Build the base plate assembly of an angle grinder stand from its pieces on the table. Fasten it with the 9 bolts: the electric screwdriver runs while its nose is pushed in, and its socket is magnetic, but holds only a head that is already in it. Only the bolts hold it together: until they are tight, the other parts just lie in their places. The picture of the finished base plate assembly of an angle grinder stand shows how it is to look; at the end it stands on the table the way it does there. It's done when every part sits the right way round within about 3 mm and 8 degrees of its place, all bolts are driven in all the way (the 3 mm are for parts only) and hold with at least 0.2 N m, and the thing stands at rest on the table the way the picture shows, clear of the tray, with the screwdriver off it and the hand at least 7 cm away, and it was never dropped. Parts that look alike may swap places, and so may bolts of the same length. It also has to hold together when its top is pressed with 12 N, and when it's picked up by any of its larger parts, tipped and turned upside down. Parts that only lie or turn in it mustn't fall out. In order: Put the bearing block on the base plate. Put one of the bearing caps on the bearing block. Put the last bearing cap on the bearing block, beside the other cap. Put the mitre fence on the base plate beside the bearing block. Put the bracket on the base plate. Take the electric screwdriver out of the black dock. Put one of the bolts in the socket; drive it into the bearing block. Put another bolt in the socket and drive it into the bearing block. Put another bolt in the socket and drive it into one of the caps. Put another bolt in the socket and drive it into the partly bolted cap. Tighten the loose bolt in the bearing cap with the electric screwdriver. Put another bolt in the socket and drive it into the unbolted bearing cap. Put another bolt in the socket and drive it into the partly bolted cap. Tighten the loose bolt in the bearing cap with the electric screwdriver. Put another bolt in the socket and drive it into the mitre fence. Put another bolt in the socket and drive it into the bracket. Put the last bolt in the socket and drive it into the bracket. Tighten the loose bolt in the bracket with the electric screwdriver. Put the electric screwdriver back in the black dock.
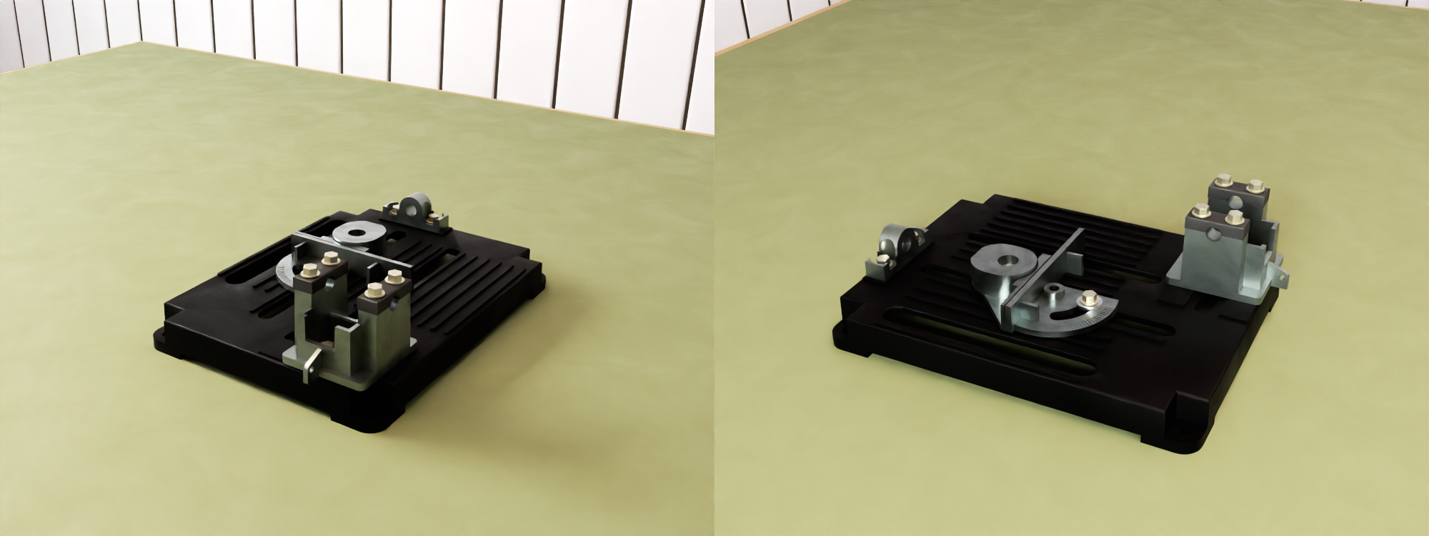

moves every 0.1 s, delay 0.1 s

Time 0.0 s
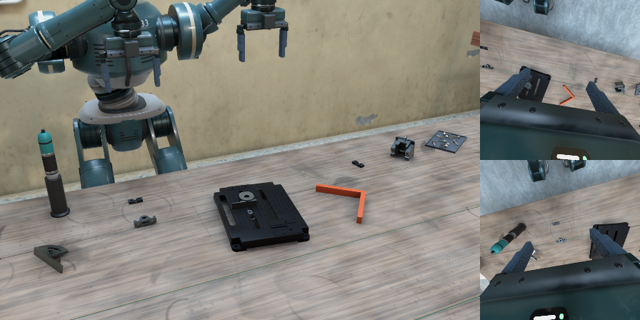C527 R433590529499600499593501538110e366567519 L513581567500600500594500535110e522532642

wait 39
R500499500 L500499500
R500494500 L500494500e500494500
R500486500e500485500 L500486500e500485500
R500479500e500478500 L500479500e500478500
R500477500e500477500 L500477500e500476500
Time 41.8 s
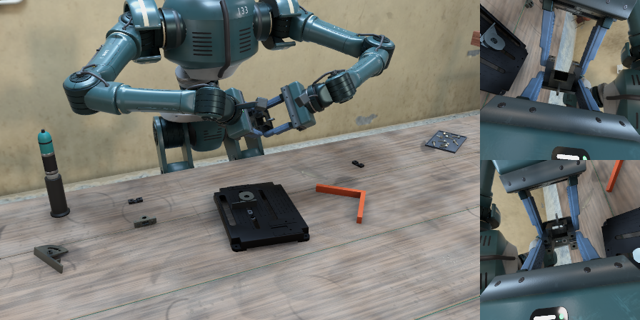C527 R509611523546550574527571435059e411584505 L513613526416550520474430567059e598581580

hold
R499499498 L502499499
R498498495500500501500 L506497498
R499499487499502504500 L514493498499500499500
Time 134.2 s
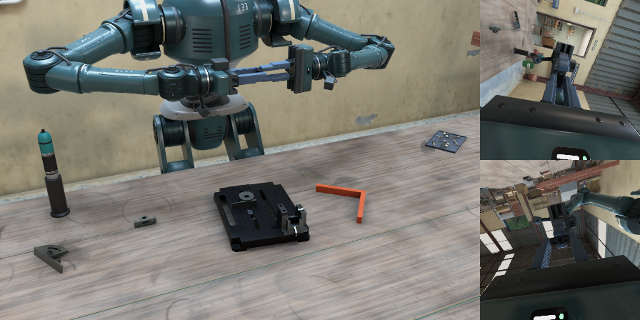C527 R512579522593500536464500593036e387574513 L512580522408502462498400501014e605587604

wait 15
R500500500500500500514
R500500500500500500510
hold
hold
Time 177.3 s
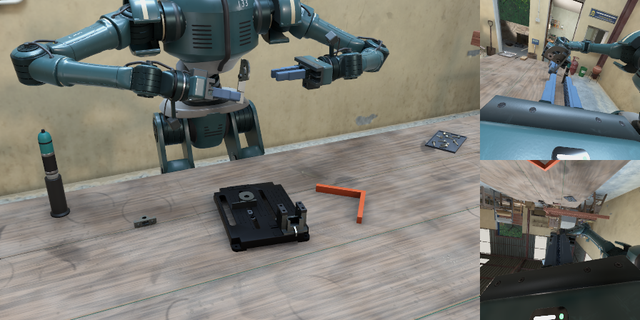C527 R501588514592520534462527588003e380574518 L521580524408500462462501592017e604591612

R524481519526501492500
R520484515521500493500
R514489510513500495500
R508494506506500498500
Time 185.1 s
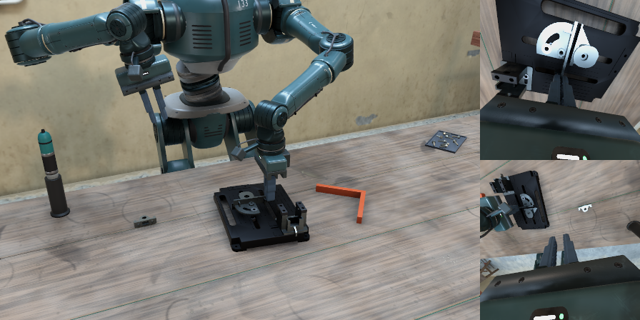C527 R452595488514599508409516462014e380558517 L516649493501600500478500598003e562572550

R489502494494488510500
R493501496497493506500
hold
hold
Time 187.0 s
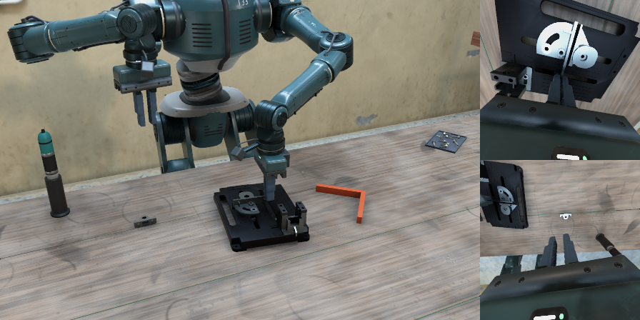C527 R448596486500600501415501447014e381558516 L516650494501600500479500598003e562573550

L500505502
L500505502
L499504502
L499504501
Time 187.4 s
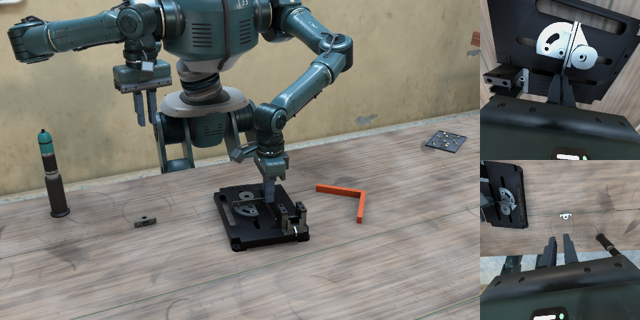C527 R448596486500600501415501447014e381558516 L516652495501600500479500598003e562574550

L499504501
L500504501
L500503500
L500503500
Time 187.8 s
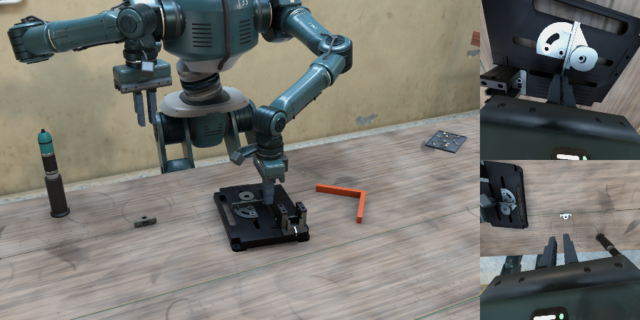C527 R448596486500600501415501447014e381558516 L516653495501600500479500598003e562575550

hold
L500500500
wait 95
L500500501
L499500501500500500514
L500500500500500500509
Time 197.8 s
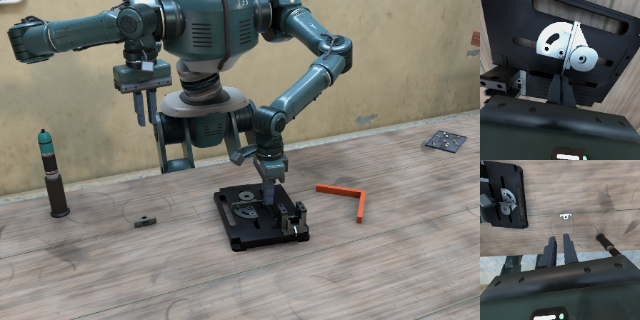C527 R448596486500600501415501447014e381558516 L516653495501600500479500598009e562575550

L500500500
hold
R499502501500499501505 L500499500
R496506502501498502500 L500496500
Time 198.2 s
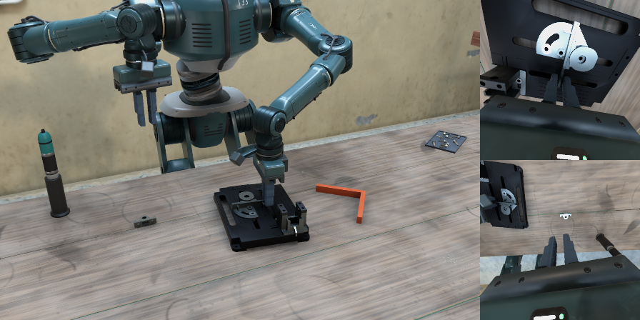C527 R448596486500600501416501446019e381558516 L516653495501600500479500598012e562575550

R492513505503496505505 L501490501
R487523508506492509500 L504482503
R483533511509489513512 L510476507500501500500
R480539513510488515500 L518472511500503500500
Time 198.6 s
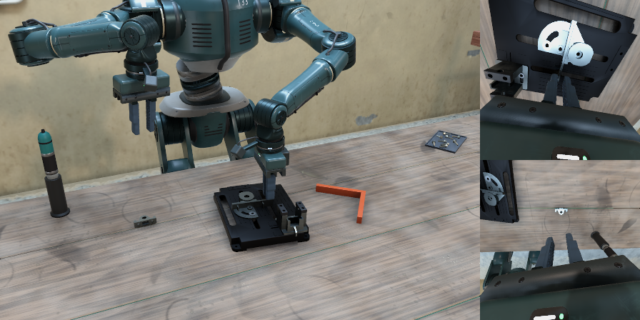C527 R443606489487599509422496438033e382561515 L518646496501600500480501598012e566571551

R480543514511487515513 L524471515501505500500
R481545514511488513500 L528471519501507500500
R481546513511489512510e508511496 L532472522500508500500
R481546513511489512500e510508494 L535472523500509500500
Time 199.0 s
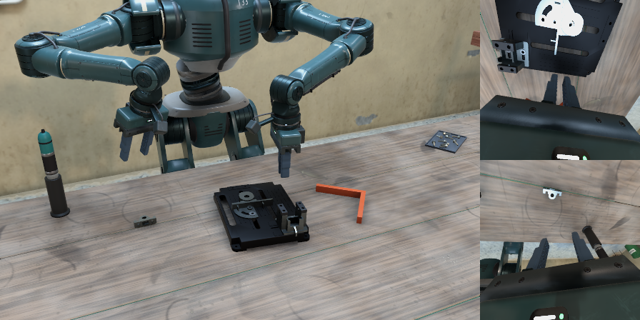C527 R435625495466592521435493424055e385566514 L529634504501600499489501599012e580563558

R483546512511489512505 L536472524501509500500
R483546511512490511500 L537473525501508501500
R485544509512492510500 L537473526501508500500e530482534
R489540507510493508500 L537474527501508500500
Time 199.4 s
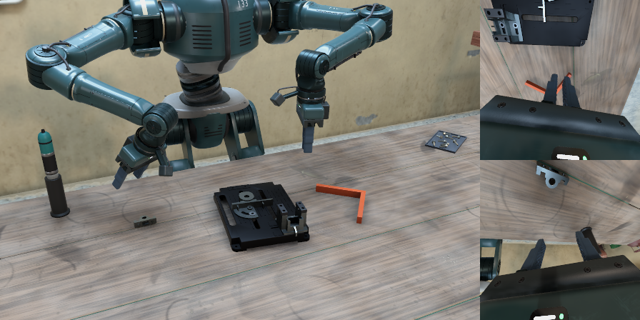C527 R428642500449581528447497415060e389571512 L542624513500600499500501600012e590558568

R493532504507495505500 L537474526500508500500
R495521502503497503500 L536474525500507500500
R497511501501499501500 L536474524501507500500
R499504500 L535474524501508500500
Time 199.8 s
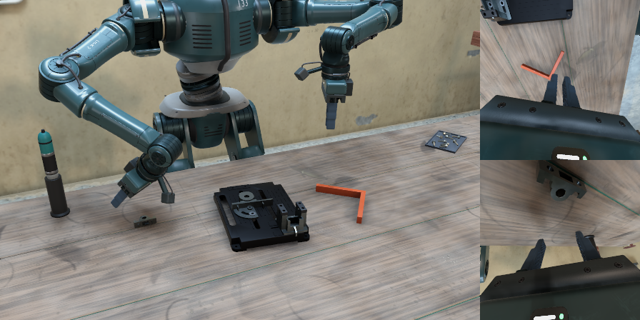C527 R425654501442575532452501412060e395578510 L560611525500600499513501599012e603552588

R500501500500500500500 L536475523501509500500
L536475523500509500500e511492537
L534476522500509500500
L529479520501508500500
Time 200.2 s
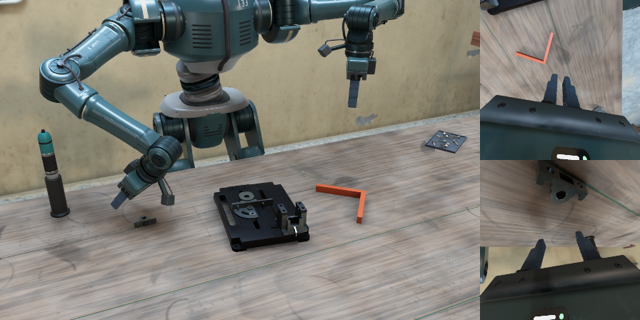C527 R425654501442575532453501412060e395578510 L573602534500600499524501597012e608550600

L523484516501506500500
L515490510500504500500
L507495505
L502498502
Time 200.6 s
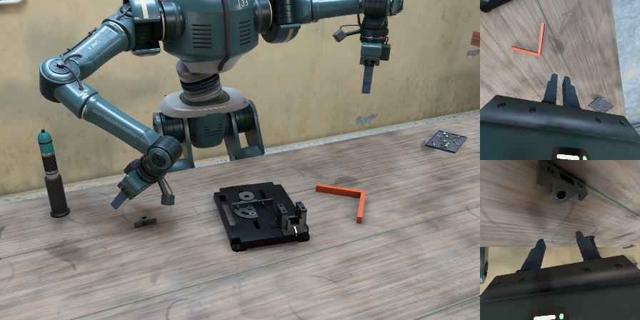C527 R425654501442575532452501412060e395578510 L581596540499600499532501595012e610549610

hold
hold
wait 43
R501499499499500499500
R502497498498502498500
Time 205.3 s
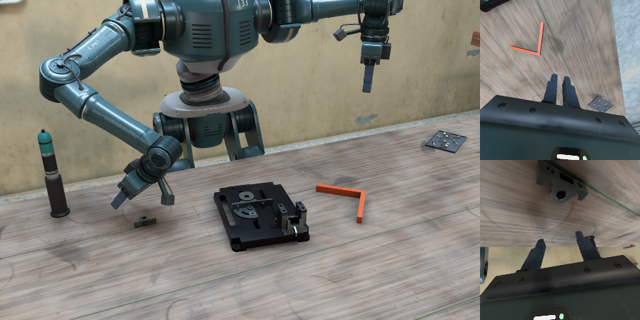C527 R425654501442575532453501412060e395578510 L581596540499600499532501595012e610549611

R505495495494505497504
R508493492490508494500
R512492489487511491500
R515492487484514488500
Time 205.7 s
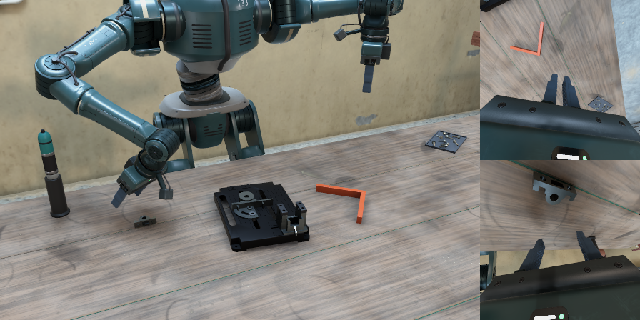C527 R428651498452583527443494418064e391576511 L581596540499600499532501595012e610549611

R516494485483517486500
R516496484484518485500
R516499484485519485505
R515502485486519485500
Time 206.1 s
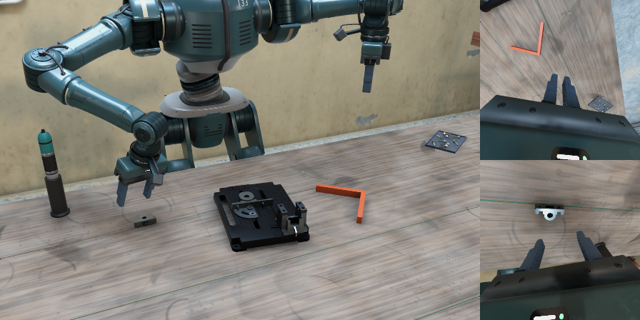C527 R435650491476596515422490438069e384574515 L581596540499600499532501595012e610549611

R513505487488517485497
R512507490490515486500
R509507492493512489500
R505506495496507493500
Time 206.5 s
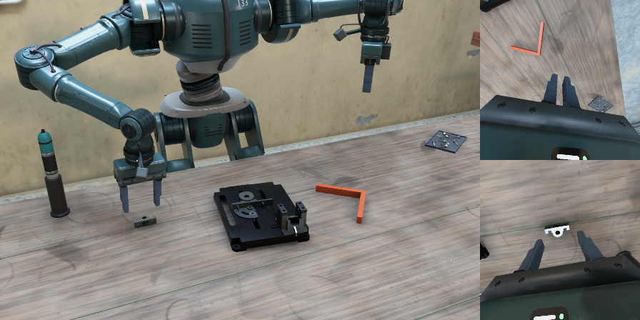C527 R440652487496600504410498456066e380574519 L581596540499600499532501595012e610549611

R502504497498503497500
R501502499499501499500
hold
hold
hold
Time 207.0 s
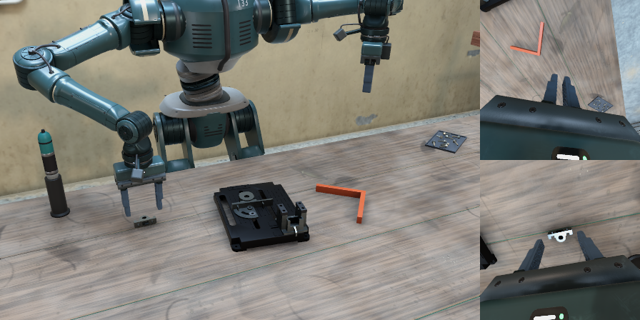C527 R441653486500600501408501460066e378574520 L581596540499600499532501595012e610549611

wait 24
R500502500
R500504500
R500509500
R500513500500501500503e503501498
R500515501
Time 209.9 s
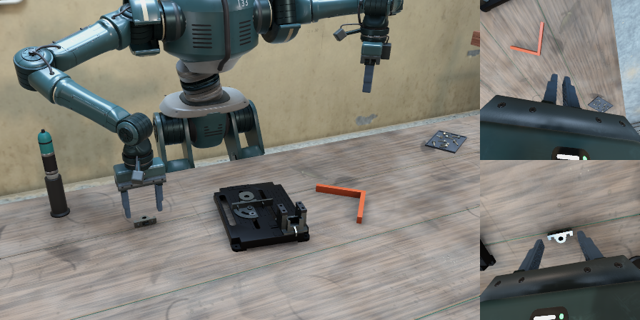C527 R441656486500600501408501460066e379575520 L581596540499600499532501595012e610549611

R500515501
R500513501500500500495
R500508500
hold
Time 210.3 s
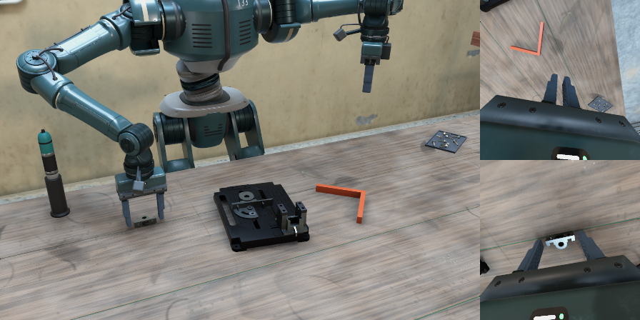C527 R441661486500600501408501461065e380576519 L581596540499600499532501595012e610549611

R500501500
R500500500500500500478
hold
R500500500
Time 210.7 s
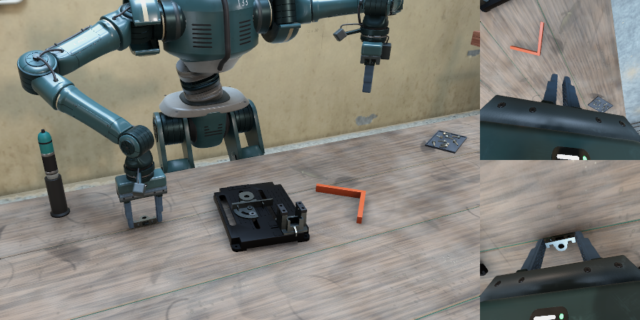C527 R441662486500600501408501461054e380577519 L581596540499600499532501595012e610549611

hold
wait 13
R500498500 L499500499500498501500
R501494501 L497500499500494502500
R505485502500501499500 L492498498499487504500
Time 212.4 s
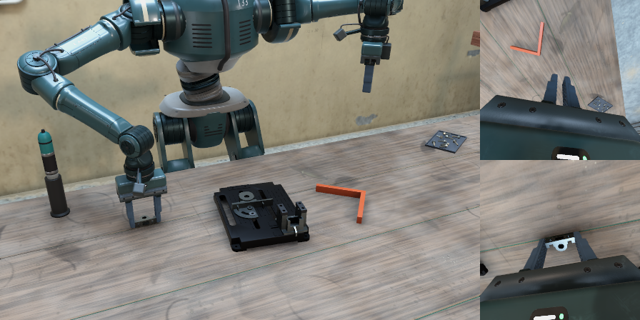C527 R441661486500600501408501461053e380576519 L581596540498600499530501595012e610549611

R510476505501503498500 L487496497498480507505
R517467509502508496500 L483495496499474509500
R524461513504513494500 L479494495499471510500
R529459515505518493500 L475492493500470511500
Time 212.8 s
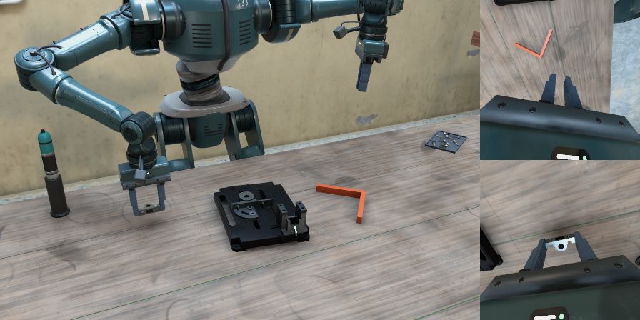C527 R445652488504600502406504467053e379574519 L577594539491599496504504600017e610549611

R531460517507522491500 L473491493501469512500e499496497
R534461518508524490500 L470491492502469513500
R536462518509523491500 L467489491503470514503
R538463519510522492500 L465488492505470514500
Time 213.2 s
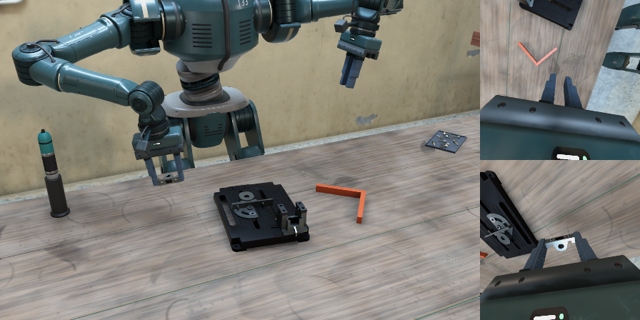C527 R459633496520598508402519502053e380571518 L564590535475596489455498589017e610548609

R539463520510522492500e511493491 L465488492506471514500
R538464520511521492500 L464488491507471514500
R538465519512521492500 L464488490507471515505
R539467518513521493500 L464490489509472516500
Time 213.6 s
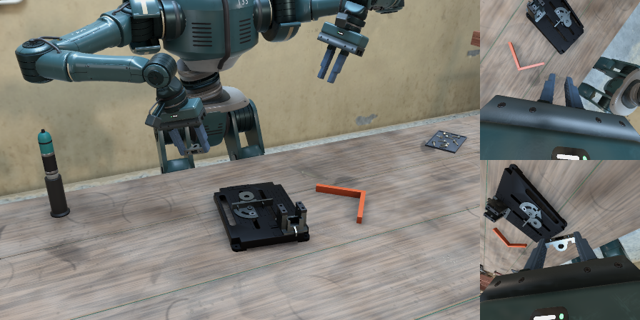C527 R476618504534593514411527535053e386569514 L550585532461591484424478562024e608546604

R539467518513521493500 L464490490510473516500
R539467519515521493500 L464490490511473516500e495493489
R539466519517521493500e519494489 L465490491511474516500
R539465519518522493500 L467492491512475517500
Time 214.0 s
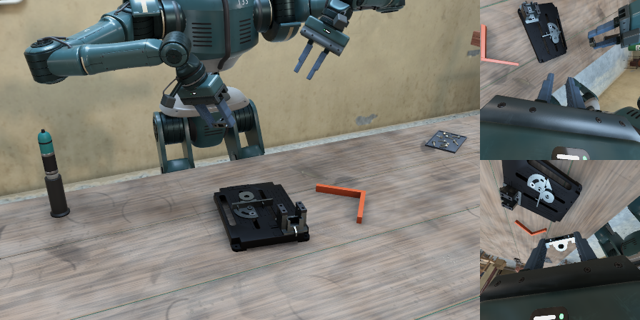C527 R490606511547586519426526562053e392568510 L537582528450584480415456529025e607544600

R537465519520522494500 L470493492513475517505
R532471517520520494500 L473496493513478516500
R526476513517517495500 L476497494511482513497
R519482509512512496500 L482500495508488510500
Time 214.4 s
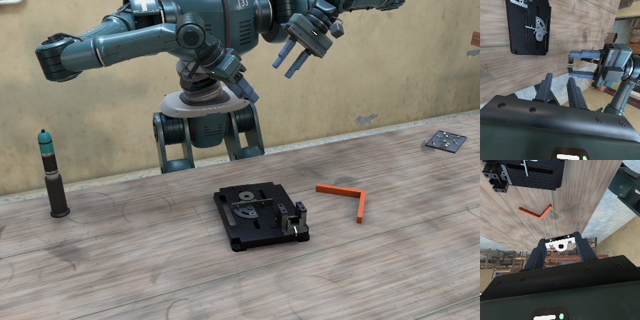C527 R507591519562574525454509589053e401565505 L523579525438574475427434486028e605542595

R513488506508507498500 L488500497504493506500
R507495503504503499500 L494500498502497503500
hold
hold
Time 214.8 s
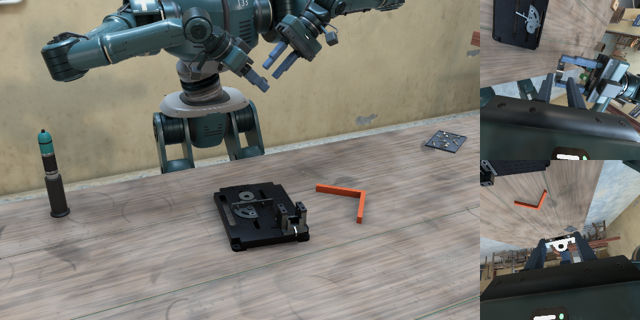C527 R512586522567570526463501593053e403565505 L518579524435571474434429475027e604542593

hold
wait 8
R500499500
L499501500
L498502499
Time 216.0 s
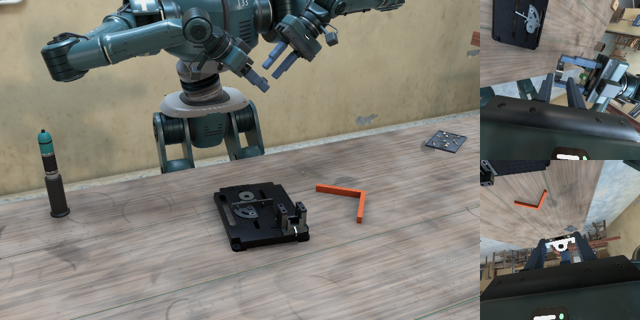C527 R512586522567570526463501593053e403565505 L518579524435571474434429475027e604542593

L496505499500500500503
L494508497
L492510496499500501496
L492511496
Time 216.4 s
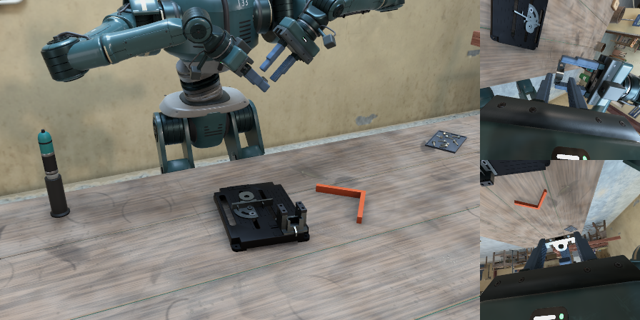C527 R512586522567570526463501593053e403565505 L516581523435571474434429475030e604543592

L493511497499500501500
L495508497
L497505498
hold
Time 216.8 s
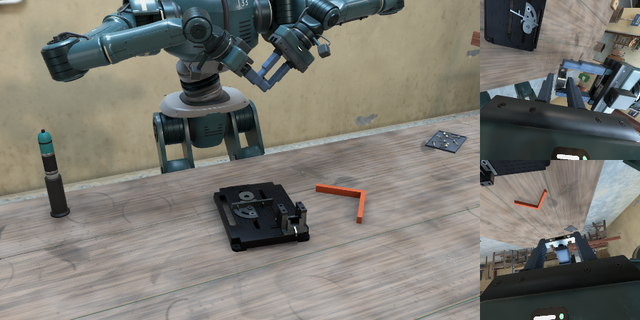C527 R512586522567570526463501593053e403565505 L513585522434570473435428476025e603544589

hold
L500500500499500500481
hold
hold
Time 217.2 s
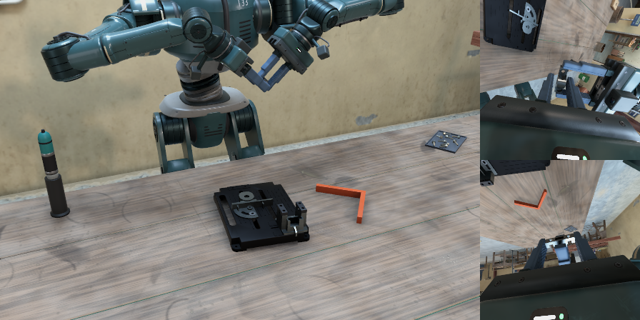C527 R512586522567570526463501593053e403565505 L513586521434569472435428476020e603544589

hold
hold
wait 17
R499499500500500500515
R499499500500500500511
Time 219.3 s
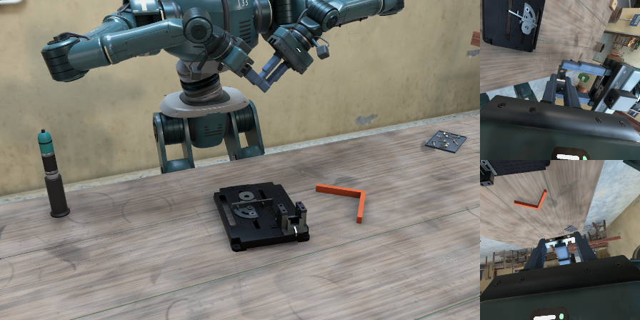C527 R512586522567570526463501593054e403565505 L513586521433569472435428477014e603544589

hold
hold
R499499499 L500499500
R496496498 L502498501
R490492495499500500500 L503500502499502498500
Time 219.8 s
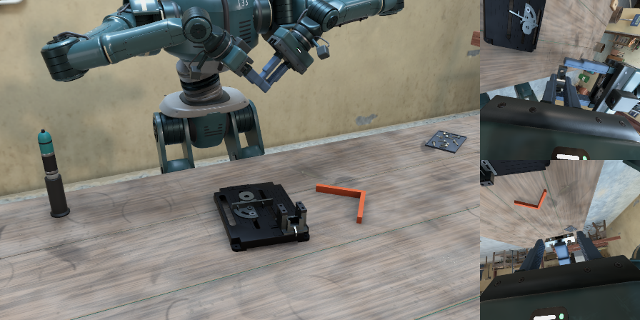C527 R511586522567570526463501593064e403565505 L513586521434569472435428477014e603544589

R483488492 L503506503496506494500
R475488488496496502500 L501514502493511489500
R468492484492492504500 L497522501491516485500
R464498480487488505500 L494528500490520483500
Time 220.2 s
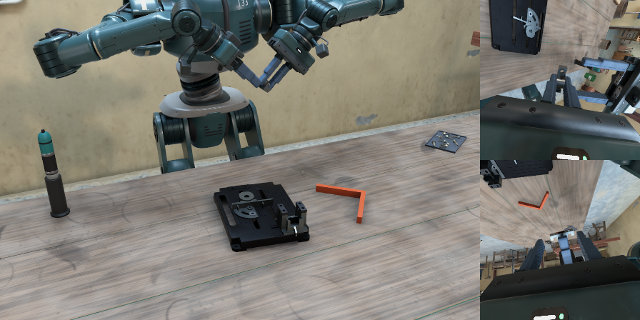C527 R503581518564572525460504591064e395562508 L514589522439575474425435490014e601544586

R461505478483484507500 L493532499490522482500e486496475
R459510477481481509500 L493535498490523481500
R457513477481479510500 L492538498491524481500
R457515476482478511500 L491541498492525482500
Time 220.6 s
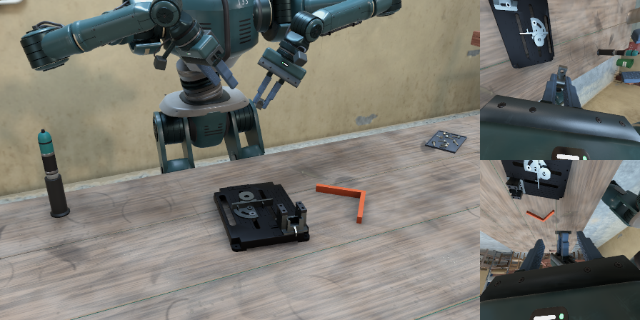C527 R486584508551584520438520576064e388560511 L511603521453586481413458525014e594544575

R457515475483477511500 L490541497494526483500
R458515474484476512500 L489541497495526484500
R459515474486475513500 L488541497496527484500
R461514475487475513500 L488540497497527485500e466508471
